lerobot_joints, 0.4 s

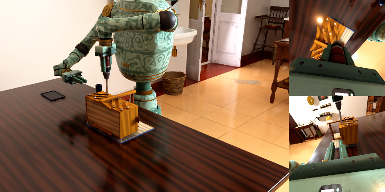R joints 36 27 -48 76 147 -74 105, 446 -25 165, -9 99 -12, 100 9 0, 16. L joints 110 45 -106 105 -112 98 -47, 463 215 295, 0 0 -100, -97 -26 0, 35. Torso joints 370. Base. Camera 1431 1478 757, -65 -67 -36, -72 70 1
{"right_j1.pos": 35.9, "right_j2.pos": 27.2, "right_j3.pos": -47.6, "right_j4.pos": 75.9, "right_j5.pos": 147.4, "right_j6.pos": -73.6, "right_j7.pos": 105.1, "right_grip.pos": 14, "left_j1.pos": 109.5, "left_j2.pos": 45.1, "left_j3.pos": -105.7, "left_j4.pos": 105.5, "left_j5.pos": -112.0, "left_j6.pos": 98.3, "left_j7.pos": -46.6, "left_grip.pos": 32, "t1.pos": 370.1, "forward.pos": 0.0, "left.pos": 0.0, "turn_left.pos": 0.0}

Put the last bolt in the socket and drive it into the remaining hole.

{"right_j1.pos": 36.0, "right_j2.pos": 27.1, "right_j3.pos": -47.6, "right_j4.pos": 75.8, "right_j5.pos": 147.4, "right_j6.pos": -73.6, "right_j7.pos": 105.1, "right_grip.pos": 14, "left_j1.pos": 108.9, "left_j2.pos": 44.9, "left_j3.pos": -105.8, "left_j4.pos": 105.1, "left_j5.pos": -112.2, "left_j6.pos": 97.8, "left_j7.pos": -46.6, "left_grip.pos": 23, "t1.pos": 370.0, "forward.pos": 0.0, "left.pos": 0.0, "turn_left.pos": 0.0}
